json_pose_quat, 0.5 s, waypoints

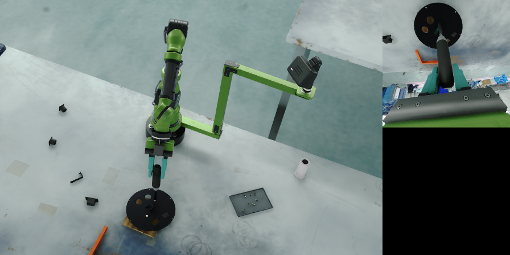R 355 114 972, 57 17 -81, -28 96 0, 33. Camera 1297 494 2383, -64 -19 -75, -37 92 9
{"arm": {"position": [0.355, 0.114, 0.972], "rotation": [0.309, -0.135, 0.940, 0.047], "gripper": 0.033}}

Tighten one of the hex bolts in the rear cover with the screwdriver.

{"arm": {"position": [0.356, 0.113, 0.974], "rotation": [0.305, -0.133, 0.942, 0.053], "gripper": 0.000}}
